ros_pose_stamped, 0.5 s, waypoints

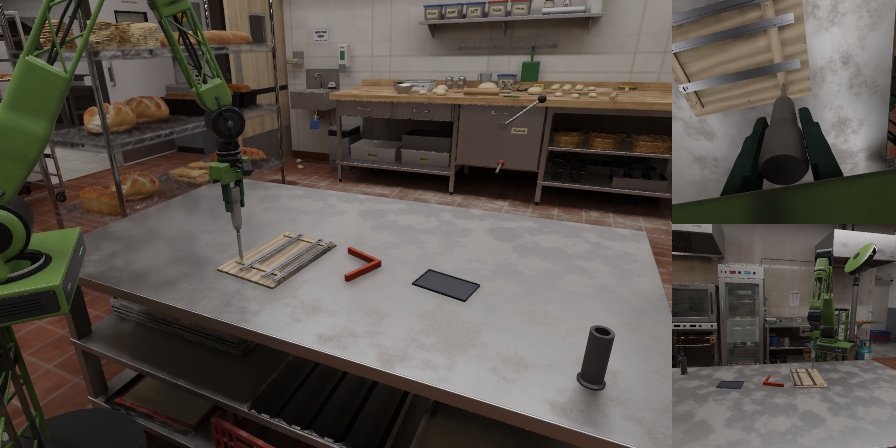R 597 61 176, 0 0 -100, -78 -62 0, 34. Base. Camera 444 -1136 601, 33 87 -38, 93 -36 -3
pose: {position: {x: 0.5967, y: 0.0612, z: 0.1758}, orientation: {x: 0.901, y: -0.434, z: 0.002, w: 0.001}}
gripper: {position: 0.0345}
base: {forward: 0.0000, left: 0.0000, turn_left: 0.000}

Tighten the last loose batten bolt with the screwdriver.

pose: {position: {x: 0.5979, y: 0.0596, z: 0.1827}, orientation: {x: 0.901, y: -0.434, z: 0.003, w: 0.001}}
gripper: {position: 0.0099}
base: {forward: 0.0004, left: -0.0005, turn_left: -0.001}
